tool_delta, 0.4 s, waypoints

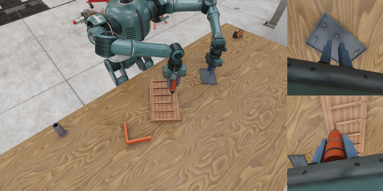R 109 679 639, 0 100 -1, -100 0 -6, 36. L 389 810 871, 0 100 0, 34 0 -94, 17. Base. Camera 851, -5 76 64, 100 7 0

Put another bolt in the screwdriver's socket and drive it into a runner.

R501499506500500500464 L500500500 B500500500
